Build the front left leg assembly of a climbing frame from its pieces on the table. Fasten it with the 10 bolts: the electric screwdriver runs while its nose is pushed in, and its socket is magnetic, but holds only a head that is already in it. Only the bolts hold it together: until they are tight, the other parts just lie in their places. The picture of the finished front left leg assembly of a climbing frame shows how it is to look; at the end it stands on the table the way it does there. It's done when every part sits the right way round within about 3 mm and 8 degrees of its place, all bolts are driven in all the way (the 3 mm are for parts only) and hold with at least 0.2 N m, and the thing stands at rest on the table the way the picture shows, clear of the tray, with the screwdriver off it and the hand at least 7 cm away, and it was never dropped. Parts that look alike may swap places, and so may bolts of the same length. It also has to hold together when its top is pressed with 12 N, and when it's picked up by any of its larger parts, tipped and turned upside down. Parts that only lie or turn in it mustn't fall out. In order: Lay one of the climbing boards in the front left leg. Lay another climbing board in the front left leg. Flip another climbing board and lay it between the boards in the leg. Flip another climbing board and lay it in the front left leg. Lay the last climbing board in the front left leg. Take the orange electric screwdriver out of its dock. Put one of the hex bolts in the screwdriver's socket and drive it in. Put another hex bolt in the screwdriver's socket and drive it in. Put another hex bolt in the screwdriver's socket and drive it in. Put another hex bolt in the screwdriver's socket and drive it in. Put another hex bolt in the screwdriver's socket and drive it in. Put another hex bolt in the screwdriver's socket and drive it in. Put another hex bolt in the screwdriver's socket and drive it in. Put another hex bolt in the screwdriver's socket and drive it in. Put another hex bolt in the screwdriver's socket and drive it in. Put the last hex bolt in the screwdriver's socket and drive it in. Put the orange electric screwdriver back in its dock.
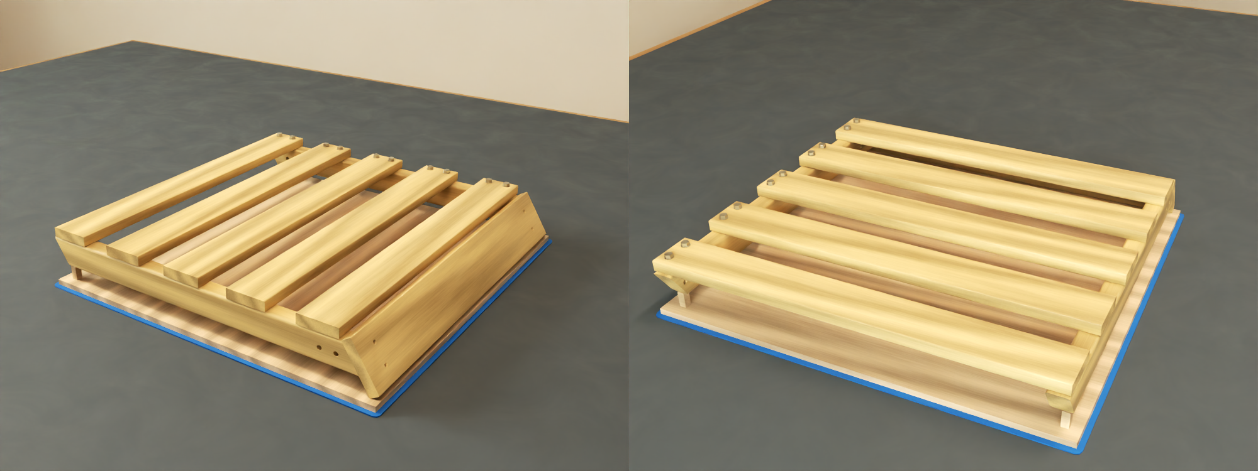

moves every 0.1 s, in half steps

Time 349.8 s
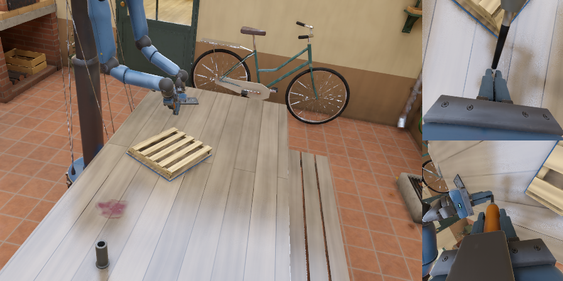C532 R472723684510577564492564424030e390670671 L476752708492588454401500517007e416668771

hold
hold
L503496505500504498500
L513488520501510494500
R501492496 L526486541501520485500
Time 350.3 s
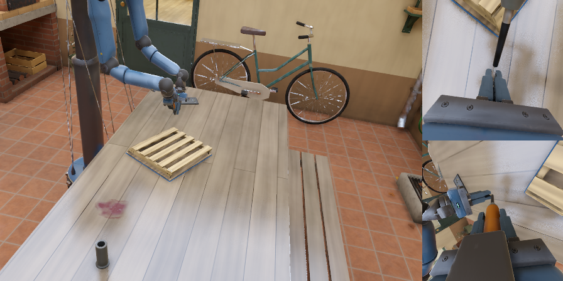C532 R472723683510576564492564424030e390670672 L477751710492589454402502520007e416668771

R501480485500498500500 L540492563503534477500
R508472473495494497500 L550502579503544470500
R525476467490486494500 L551504585505548468500
R544480467484480492500 L547506587507550468500
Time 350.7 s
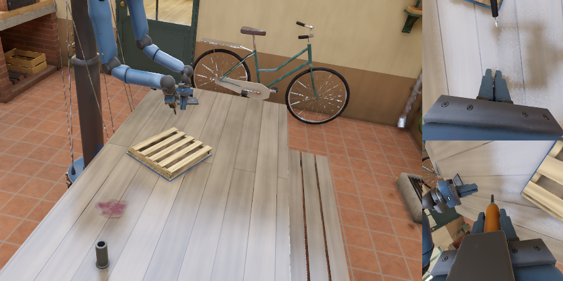C532 R475719679509579561498562421030e394669670 L487751726497591458415520549007e417668775

R558480468479474489500 L544504588509550469500
R566476468477470489500 L539504594510550471500
R567472470477468489500 L533504595510552473500
R567468472477468489500 L529506598512554472500
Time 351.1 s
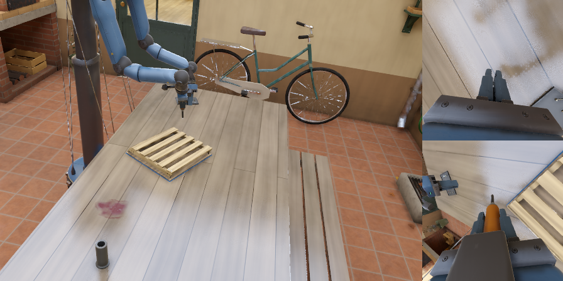C532 R489714672503587548520547414030e409665666 L496752746502593463446532578007e419668778

R568464474475468490500 L524506599512554474500
R562464469477470489500 L517504599513552476500
R549476455477470489500 L513502598513554478500
R534490436477472489500 L509502599516554480500
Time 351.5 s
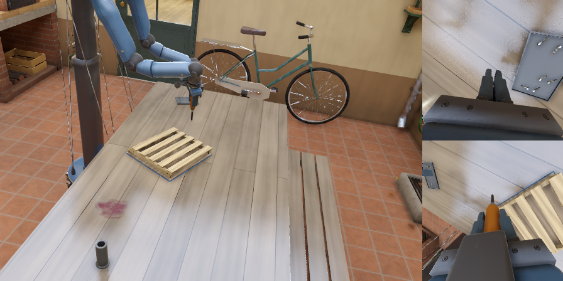C532 R502708664500595532544529415030e423659664 L500753768506595470488531594007e420667782

R522502421477472491500 L503502600516554482500
R516506410477470491500 L497504601514556482500
R510506405476468493500 L492504603515558484500
R507504408474468496500 L485502602515556486500
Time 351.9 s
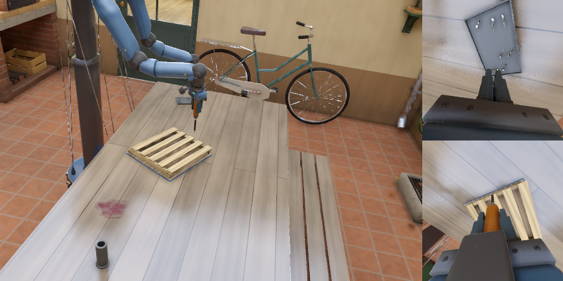C532 R506710645501599515564511424030e428655660 L500753790508597477532519593007e421667787

R503500419477470499500 L479500602514556489500
R501498434482474500500 L473500601514558490500
R502498454488482501500 L468502600514558490500
R499498471492490500500 L465502595513556493500
